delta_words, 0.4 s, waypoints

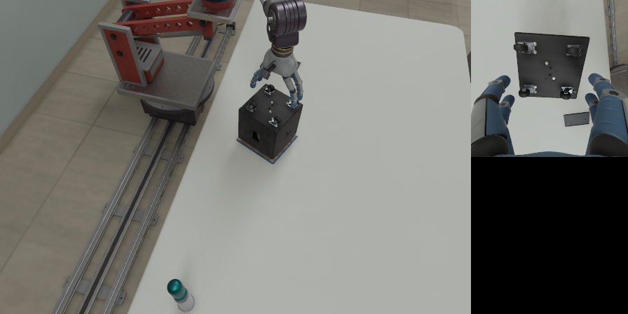R 124 765 737, 0 100 0, -83 0 56, 125, tips 19 -71 147, 18 71 147, -18 71 147, -18 -71 147. Base. Camera 1001, 0 84 54, 100 0 0

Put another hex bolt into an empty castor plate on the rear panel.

R left 7 up 12 away 7 ccw 25 close 29t500514500i500483500m500483500r500517500
